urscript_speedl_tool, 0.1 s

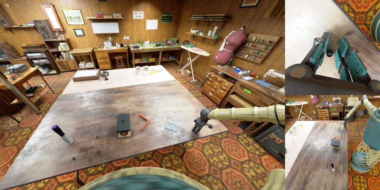R 495 811 474, 0 100 0, -78 0 -62, 25. Camera 1589, 0 63 77, 100 0 0

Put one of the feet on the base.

speedl(in_tool([0.000, 0.000, 0.000, 0.00, 0.00, 0.00]), a=5)
rq_move(198)
